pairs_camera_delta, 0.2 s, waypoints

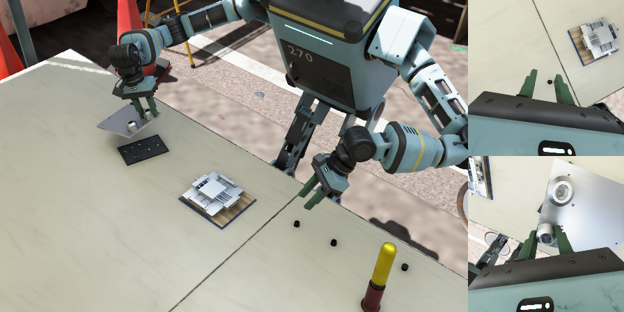R -275 -136 1653, 26 79 56, -94 8 33, 35. L 192 114 1361, -56 69 45, -23 -65 72, 35. Base. Camera 1136, 0 -74 -67

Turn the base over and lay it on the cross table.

R: position x=+79 y=+0 z=-40 rotation rx=-1.5 ry=+0.9 rz=-3.2 grip=-35 | L: position x=+0 y=-4 z=+0 rotation rx=-0.5 ry=+1.1 rz=+1.0 | base forward=+0 left=+0 turn_left=+0.0
